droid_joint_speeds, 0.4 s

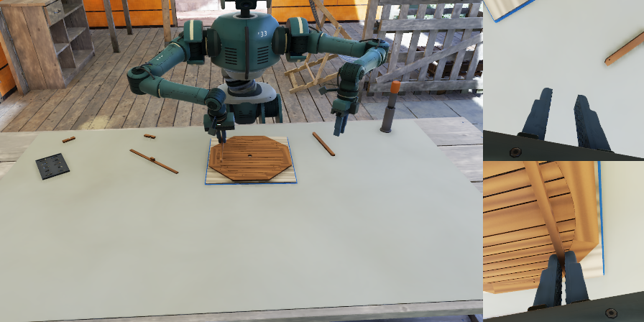R joints 77 37 -90 106 -84 88 -109, 360 -112 67, -31 7 -95, -4 -100 -6, 6. L joints 86 63 -83 102 -91 85 -92, 475 306 150, 9 -9 -99, -76 64 -13, 28. Torso joints 337. Base. Camera 1610 -85 793, -83 3 -55, 5 100 -1

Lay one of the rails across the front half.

[-0.07, -0.04, -0.08, -0.04, -0.12, -0.03, 0.02, 1.00, 0.02, -0.02, -0.04, -0.34, -0.02, 0.26, 0.05, 0.75, 0.000, 0.000, 0.000, 0.000]
